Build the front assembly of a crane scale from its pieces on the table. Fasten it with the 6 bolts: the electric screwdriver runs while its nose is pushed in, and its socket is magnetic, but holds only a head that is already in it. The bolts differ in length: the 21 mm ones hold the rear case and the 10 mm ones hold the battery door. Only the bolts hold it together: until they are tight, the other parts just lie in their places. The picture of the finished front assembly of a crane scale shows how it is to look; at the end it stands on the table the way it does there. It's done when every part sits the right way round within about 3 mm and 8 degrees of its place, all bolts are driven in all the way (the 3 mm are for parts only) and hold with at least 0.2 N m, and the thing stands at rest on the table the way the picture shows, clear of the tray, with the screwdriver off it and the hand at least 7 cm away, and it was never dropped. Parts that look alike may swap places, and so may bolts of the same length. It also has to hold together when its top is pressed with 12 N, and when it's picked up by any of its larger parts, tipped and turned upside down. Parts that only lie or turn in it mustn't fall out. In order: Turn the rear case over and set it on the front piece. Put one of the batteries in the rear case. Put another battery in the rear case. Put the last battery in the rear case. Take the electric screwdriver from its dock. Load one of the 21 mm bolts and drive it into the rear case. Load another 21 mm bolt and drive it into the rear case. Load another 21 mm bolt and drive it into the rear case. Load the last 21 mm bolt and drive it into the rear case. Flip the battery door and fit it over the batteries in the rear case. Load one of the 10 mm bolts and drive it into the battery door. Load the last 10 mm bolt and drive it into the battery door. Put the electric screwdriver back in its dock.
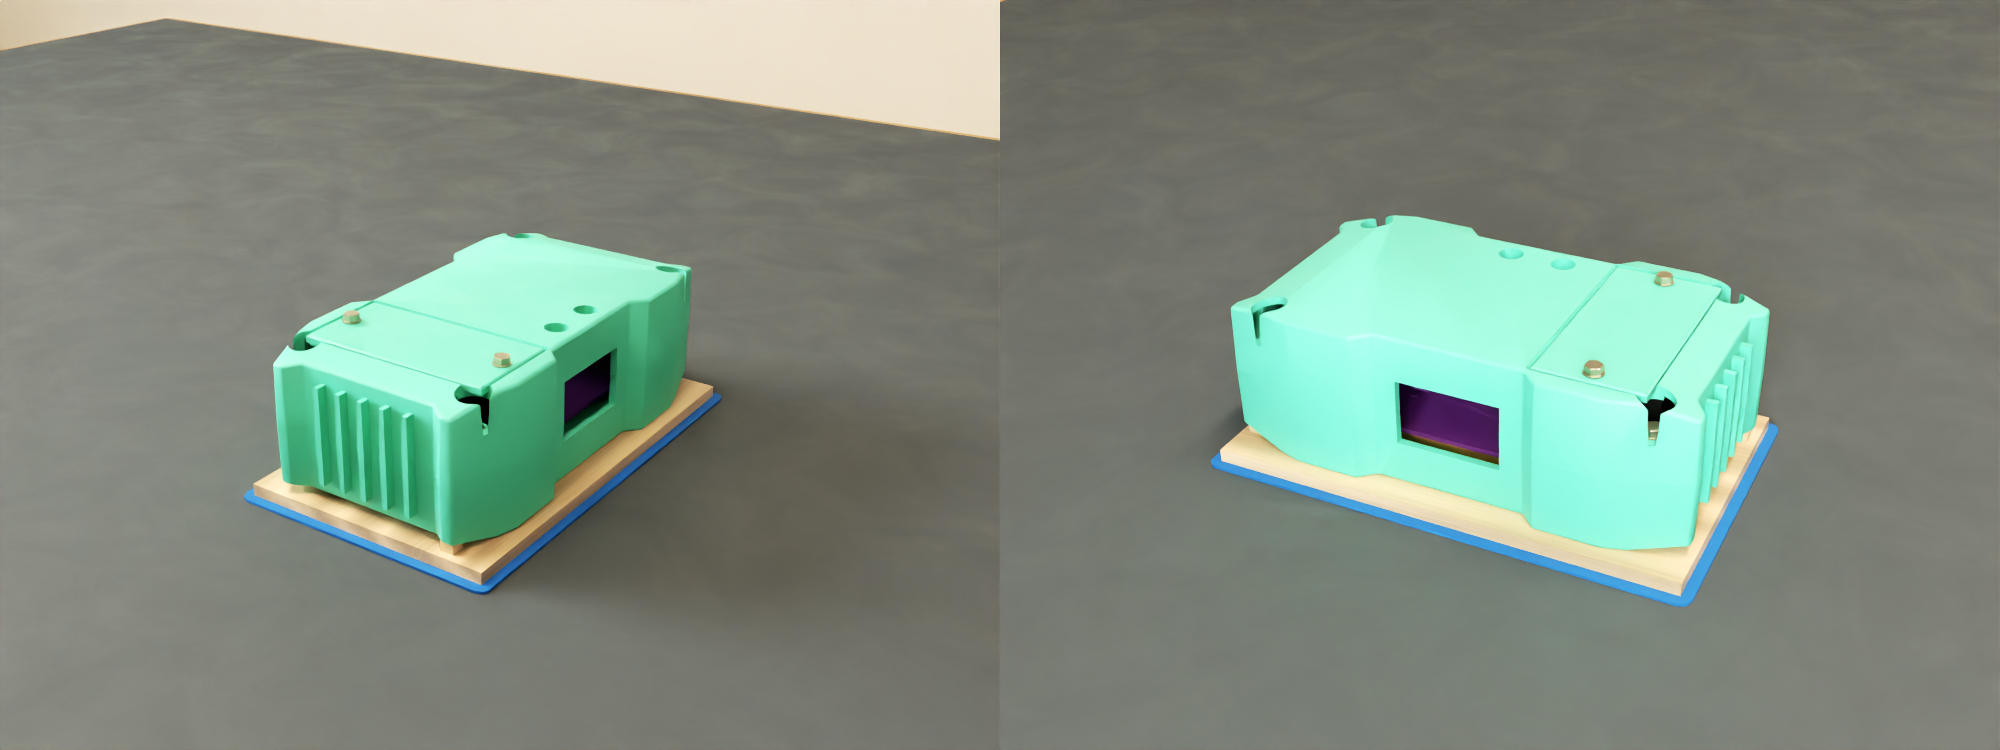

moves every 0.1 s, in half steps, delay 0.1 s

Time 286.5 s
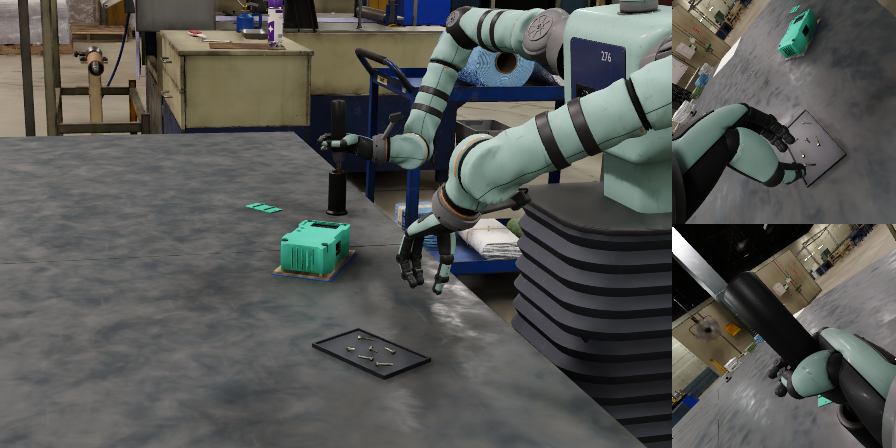C516 R494604762423500437437501577000t513547598i520541603m504529599e572542786 L534612562501600501569500428025t512479605i520442605m505442605e611534531

R502424499
R502432499i495484492
R504450499
R502470499i495484491
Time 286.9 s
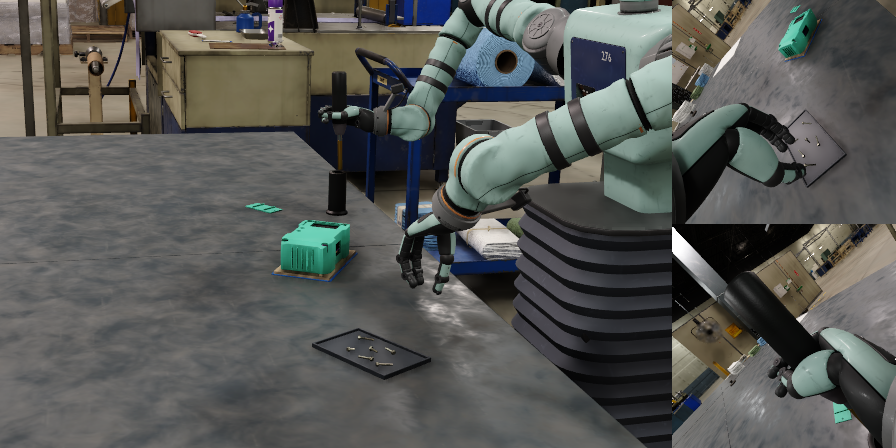C516 R494589762423500437437501577000t513547598i520541604m504529599e579531788 L534612562501600501569500428025t512479605i520442605m505442605e611534531

R502486499i495483491m499493496
R502494499
hold
Rm498493494
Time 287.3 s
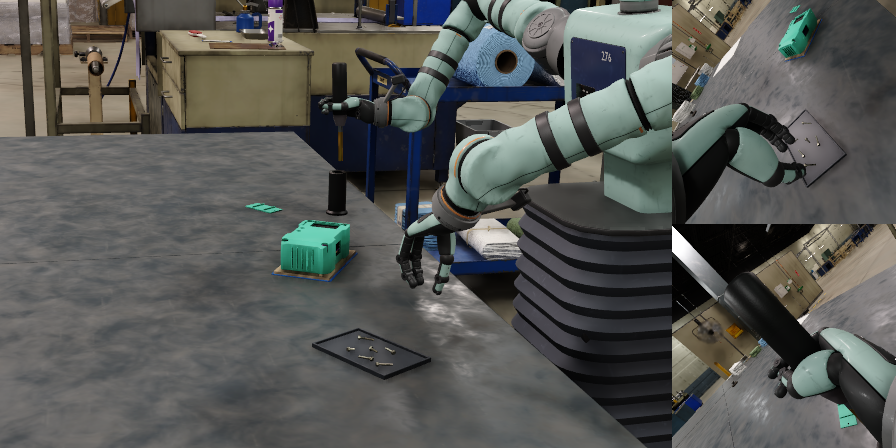C516 R494586762423500436436501577000t513547598i520541604m504528599e580528788 L534612562501600501569500428025t512479605i520442605m505442605e611534531

hold
R504496499502500499500i495483490
Rm499495496
hold
Ri495484491
hold
hold
hold
hold
Rm499496497
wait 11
Ri495484491
Rt506519487
hold
hold
hold
hold
hold
Ri495483490
hold
Rm499496498
hold
Rm499496497
hold
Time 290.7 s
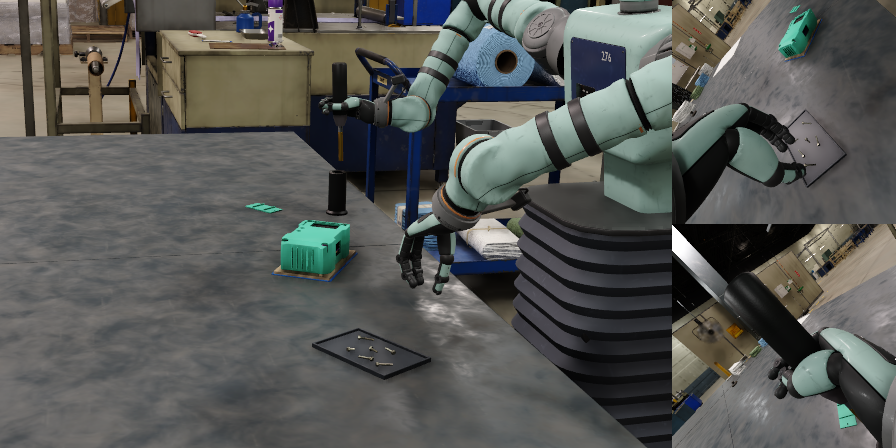C516 R494586762423500436436501577000t513548597i519540603m503527599e580528788 L534612562501600501569500428025t512479605i520442605m505442605e611534531

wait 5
Lt500504500i500495501m500504497
Lt500514501i498484502m499515487
Lt500524500i495475500m499519473
Lt500526498i494476497m500515466
Li495485496m501507475
